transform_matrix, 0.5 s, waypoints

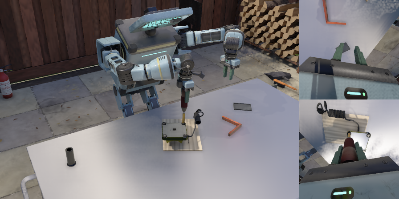R 546 -25 264, 0 1 -100, 98 -17 0, 36. L 467 331 272, 0 0 -100, -99 -15 0, 34. Base. Camera 1788 -902 1170, -75 40 -52, 47 88 0
right matrix: 0.173 0.985 0.003 0.546 0.985 -0.173 0.010 -0.025 0.011 0.001 -1.000 0.264; gripper: 0.036
left matrix: 0.151 -0.988 0.000 0.467 -0.988 -0.151 -0.003 0.331 0.003 0.000 -1.000 0.272; gripper: 0.034
base: 0.000 0.000 0.000

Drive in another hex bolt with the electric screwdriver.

right matrix: -0.188 0.982 -0.005 0.545 0.982 0.188 0.001 -0.025 0.002 -0.005 -1.000 0.263; gripper: 0.001
left matrix: 0.151 -0.988 0.001 0.467 -0.988 -0.151 -0.003 0.331 0.003 0.000 -1.000 0.272
